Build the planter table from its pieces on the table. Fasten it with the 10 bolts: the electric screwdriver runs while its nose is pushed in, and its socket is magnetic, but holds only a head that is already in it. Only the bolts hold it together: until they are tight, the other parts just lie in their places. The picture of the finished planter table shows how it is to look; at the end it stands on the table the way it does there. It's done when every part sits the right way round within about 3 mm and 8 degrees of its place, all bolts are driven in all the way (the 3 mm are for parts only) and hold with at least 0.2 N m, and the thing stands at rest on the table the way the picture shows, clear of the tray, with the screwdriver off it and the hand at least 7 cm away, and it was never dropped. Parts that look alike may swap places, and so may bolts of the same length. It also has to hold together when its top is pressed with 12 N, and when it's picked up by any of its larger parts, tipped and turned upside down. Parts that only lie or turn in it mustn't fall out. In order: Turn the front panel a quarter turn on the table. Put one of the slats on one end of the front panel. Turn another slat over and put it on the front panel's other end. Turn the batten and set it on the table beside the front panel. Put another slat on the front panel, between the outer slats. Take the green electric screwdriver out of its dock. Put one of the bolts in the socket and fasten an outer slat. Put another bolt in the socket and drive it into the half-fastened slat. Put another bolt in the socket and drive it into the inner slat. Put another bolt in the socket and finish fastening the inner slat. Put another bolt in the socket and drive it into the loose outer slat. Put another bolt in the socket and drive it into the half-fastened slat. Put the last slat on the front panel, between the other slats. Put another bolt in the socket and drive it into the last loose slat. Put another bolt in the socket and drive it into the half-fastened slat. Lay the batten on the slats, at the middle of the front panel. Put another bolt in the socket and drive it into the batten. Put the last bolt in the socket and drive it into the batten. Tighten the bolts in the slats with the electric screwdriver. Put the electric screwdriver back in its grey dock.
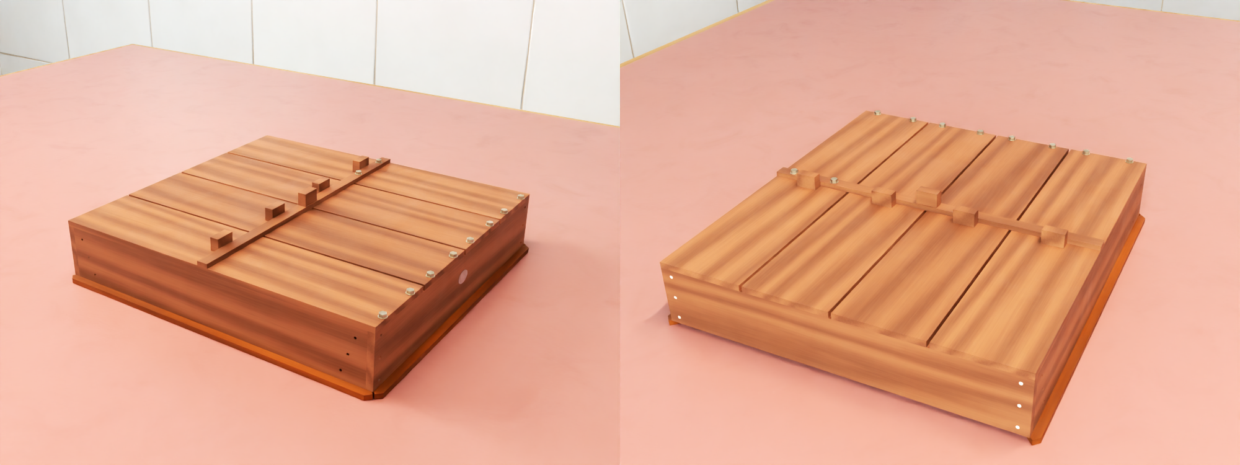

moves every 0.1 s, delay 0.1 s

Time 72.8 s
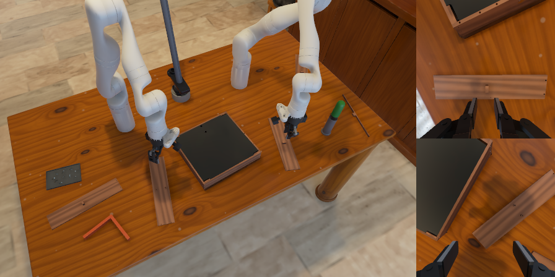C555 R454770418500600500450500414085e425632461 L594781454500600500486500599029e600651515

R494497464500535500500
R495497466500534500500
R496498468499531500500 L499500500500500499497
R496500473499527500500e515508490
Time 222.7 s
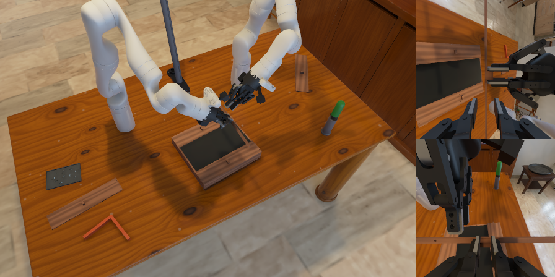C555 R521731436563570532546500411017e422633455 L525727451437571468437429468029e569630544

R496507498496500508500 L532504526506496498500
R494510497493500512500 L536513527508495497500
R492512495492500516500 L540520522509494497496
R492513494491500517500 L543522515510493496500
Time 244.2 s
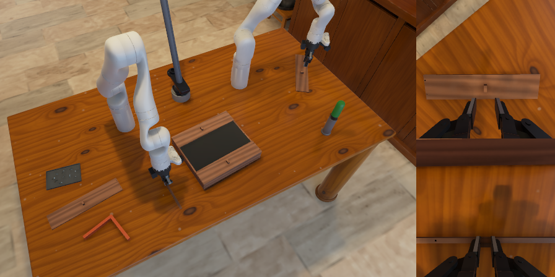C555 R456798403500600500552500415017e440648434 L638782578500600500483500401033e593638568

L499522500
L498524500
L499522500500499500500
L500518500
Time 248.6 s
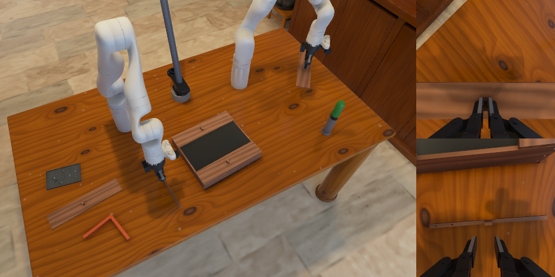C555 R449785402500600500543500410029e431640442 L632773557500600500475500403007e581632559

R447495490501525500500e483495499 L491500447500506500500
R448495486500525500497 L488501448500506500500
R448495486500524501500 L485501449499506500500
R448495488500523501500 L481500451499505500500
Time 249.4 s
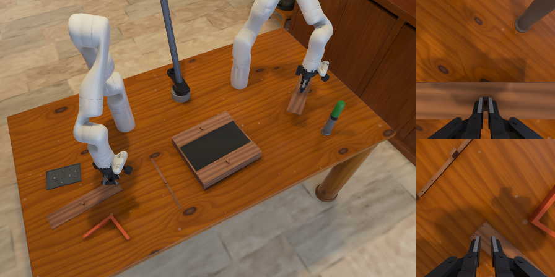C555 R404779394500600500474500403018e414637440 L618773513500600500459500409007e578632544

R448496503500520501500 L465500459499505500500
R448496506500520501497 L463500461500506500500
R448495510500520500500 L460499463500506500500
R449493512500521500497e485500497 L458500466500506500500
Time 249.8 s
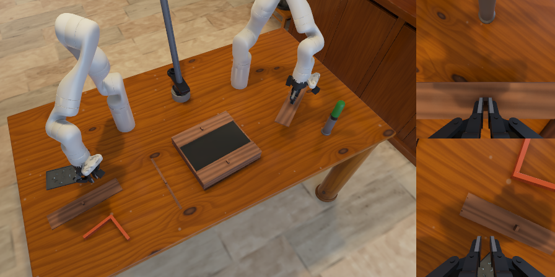C555 R382778396500600500446500416015e406637439 L603773495500600500452500412007e574632537

R450493516500521500500 L455500471500507500500
R452495519501521500500 L453500474500507501500
R453495523501523501500 L451499478499507501500
R455495525500523501497 L451499481499507500500
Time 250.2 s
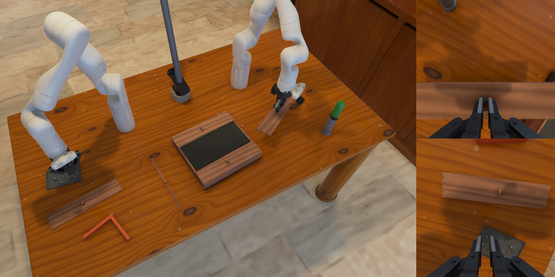C555 R360775403501600500423500437012e398636438 L583773482500600500444500417007e568632530

R460495525500521500500 L450499483500508500500
R466495523500519500500 L450498484500508500500
R478497515500513500500 L449499485500507501500
R489498508500506500500 L449499485500507500500
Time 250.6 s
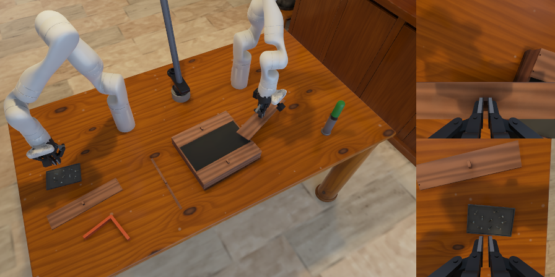C555 R343772414501600500406500465008e391637439 L562773475500600500435500424007e561632526

R496499502501502501500 L449499485500507500500e488504484
R498500500 L448499484500508500500
L448500485500508501500
L447500484500507501500
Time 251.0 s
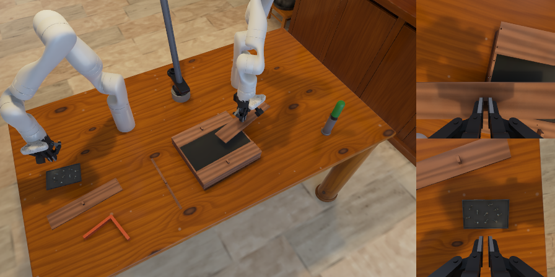C555 R340772416500600500404500471008e390637439 L539772469500600500427500432007e555634519

L447501484500507500500
L448501484500507500500
L452503485500507500500
L456506486499507500500
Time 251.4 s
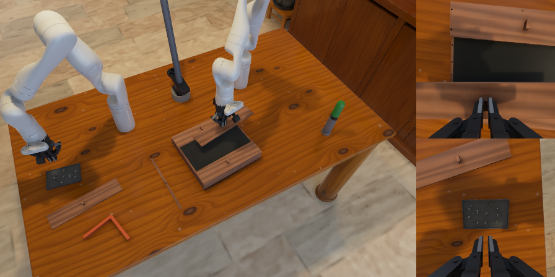C555 R340772416500600500404500470008e391637439 L516772462500600500420500440007e546638510

L466509490499505500500
L478510493499503501500
L491508496500501501500
L498505499
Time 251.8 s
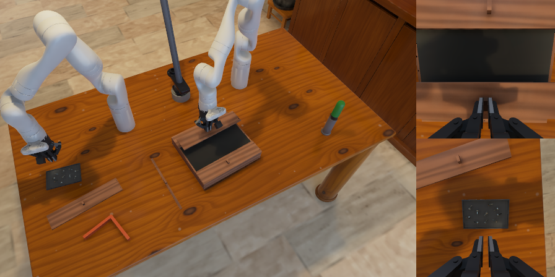C555 R340772416500600500404500470008e391637439 L502776457500600500415500447007e538643503

hold
L501501500
hold
hold
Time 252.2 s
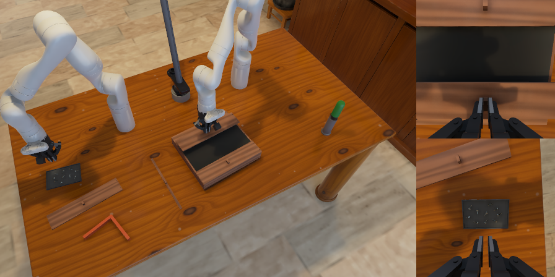C555 R340772416500600500404500470008e390637439 L501777457500600500415500447007e538643501

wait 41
L501501499
L502502497
L505505492
L508508488
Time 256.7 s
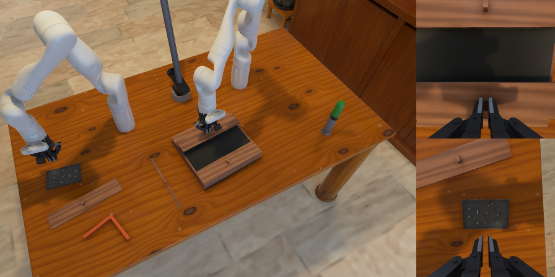C555 R340772416500600500404500470008e390637439 L502778456500600500415500447007e538644501

L509510488
L507509489
L504509493
L501509497
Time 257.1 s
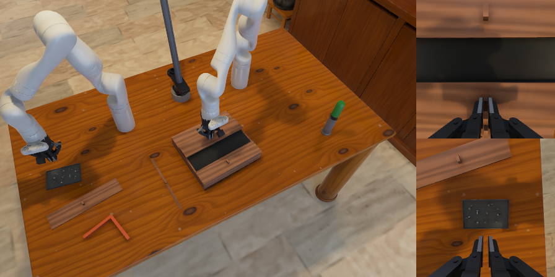C555 R340772416500600500404500470008e390637439 L505782451500600500415500447007e539647496

L500507500
L500504501500500500515
L500501500
hold
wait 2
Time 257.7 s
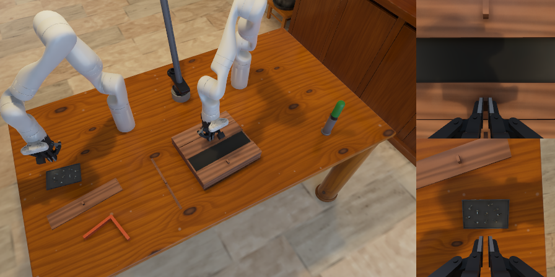C555 R340772416500600500404500470008e390637439 L505785451500600500415500447007e538648495

hold
hold
hold
hold
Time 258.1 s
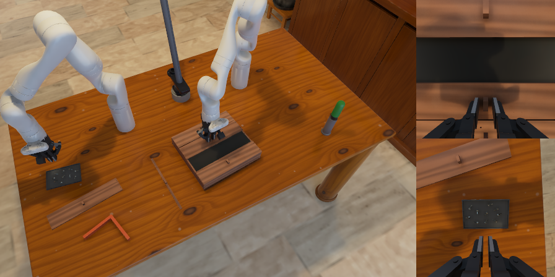C555 R340772416500600500404500470008e390637439 L505785451500600500415500447022e538648494

L500499500
L500497500
L500490500
L499482500
L499476500
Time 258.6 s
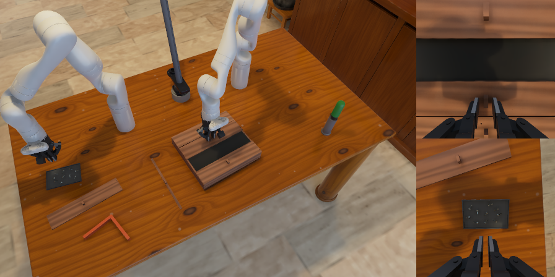C555 R340772416500600500404500470008e390637439 L505782451500600500415500447022e539647496

L500472500
L501477500
L501486500e505496505
L501495500
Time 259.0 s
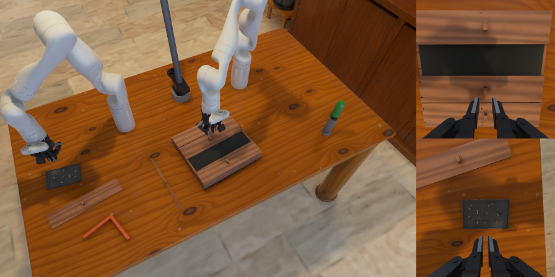C555 R340772416500600500404500470008e390637439 L505772451500600500415500447022e540643502

L500498499
hold
hold
hold
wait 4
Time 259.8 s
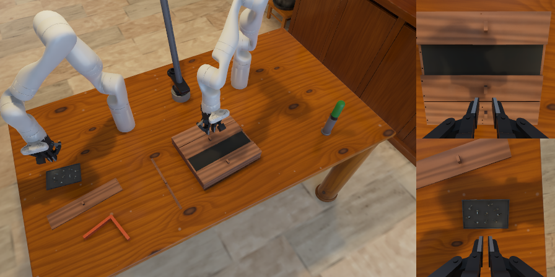C555 R340772416500600500404500470008e390637439 L505771451500600500415500447022e541643502

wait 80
R501502500 L503498500
R503506499 L507496501
R509516497502501500500 L517491503
R514526495504501501500 L527486505
R516533495504501501500e506517469 L537480505
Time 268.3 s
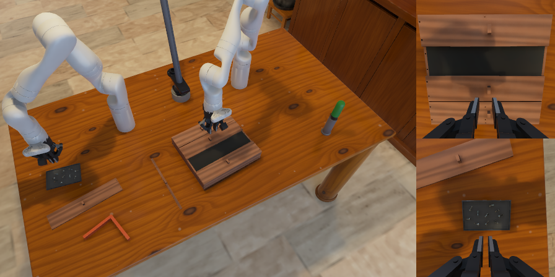C555 R341775415500600501404500471008e390638436 L508769452500600500415500447022e543641504

R514534496503501501500 L541477506
R509530498502501501500 L545475506
R505523499 L545475507
R502514500 L545475507
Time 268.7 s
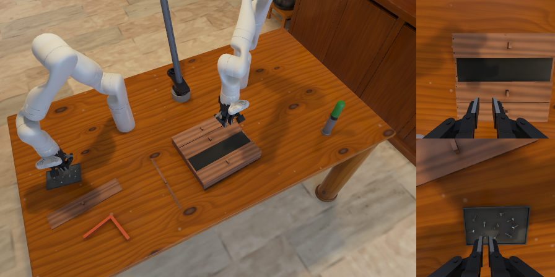C555 R347789413499600507404501472008e391646423 L526759454500600500415499447022e552636515

R501507500 L545475507
L545475507
R500500501500500500500 L545475507500500499504
L546476507
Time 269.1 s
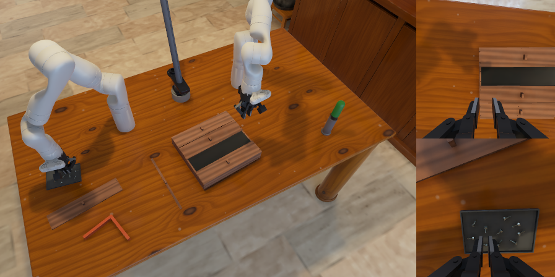C555 R348793413498600507404500472008e389648421 L545748457500600500415499447022e557632526

L547479507501499500505
L548486508501496500500
L548492507500495500505
L549497506500494500500
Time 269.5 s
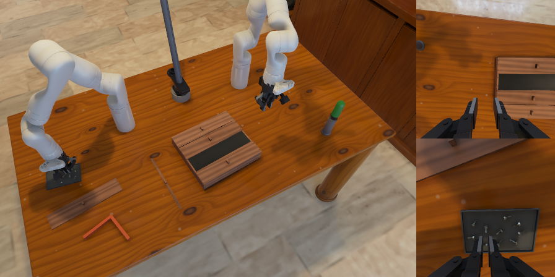C555 R348793413498600507404500472008e389648421 L566739460500600499417500445027e560630534

L551499506501493500506
L552500507501492500500
L552501508500492500505
L551500508500493500500e519505497
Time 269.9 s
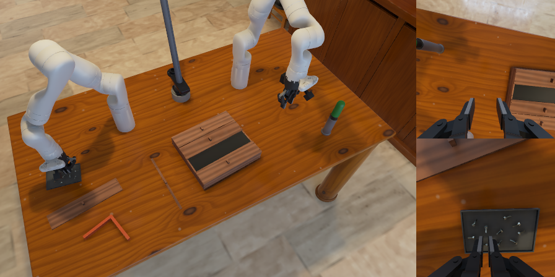C555 R348793413498600507404500472008e389647421 L588738463500600500423500437038e565631533

L551499508500493500505
L551498508500493500500
L551500508500493500505
L551500507500493499500
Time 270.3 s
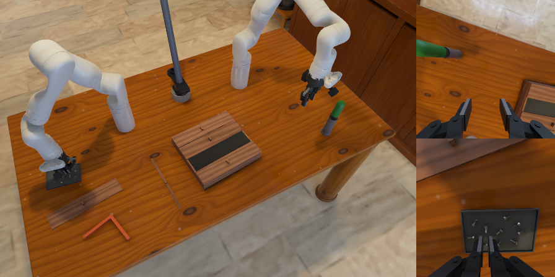C555 R348793413498600507404500472008e389647421 L610738466499600500430499429048e574633531

L551500507500492499505
L551500507500492500500
L550501508500493500504
L545500507500494500500
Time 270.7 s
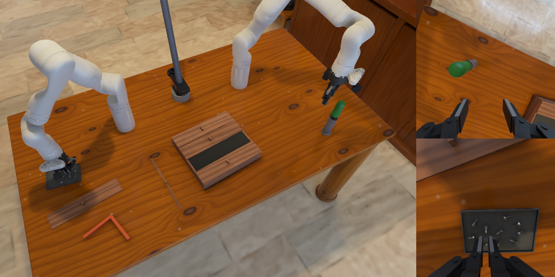C555 R348793413498600507404500472008e389647421 L632738469500600500438499421058e584638528

L538500505500495500500
L525500503500496499500
L513501502
hold
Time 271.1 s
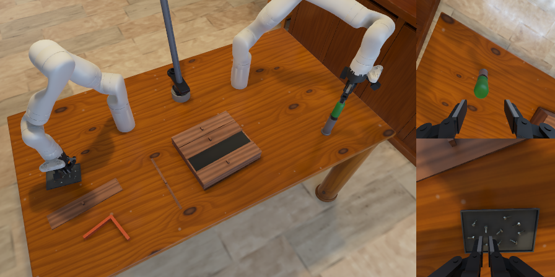C555 R348793413498600507404500472008e389648421 L648738472499600500445500417062e593643525

hold
L500500499500500500500
hold
hold
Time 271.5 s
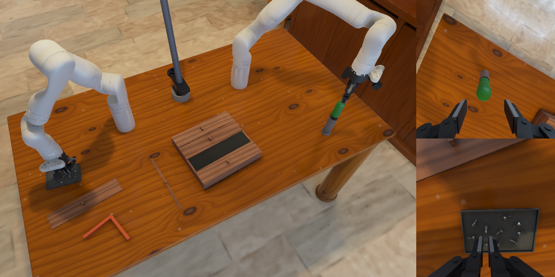C555 R348793413498600507404500472008e389647421 L650738472500600500445500416062e593643525

hold
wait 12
L499502500
L499504501
L499510502
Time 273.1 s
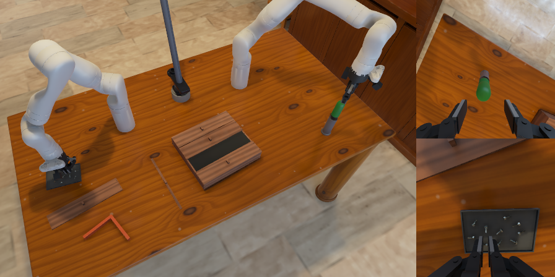C555 R348793413498600507404500472008e389647421 L649738472500600500445500416062e593643525

L500517503
L499525504
L498529503
L499530501
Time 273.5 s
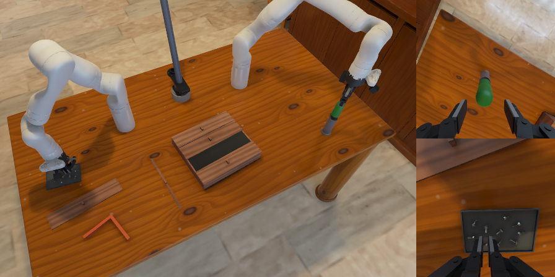C555 R348793413498600507404500472008e389647421 L649745473500600500445500416062e594644525

L500530500
L500526500e509506498
L499522500
L500515501
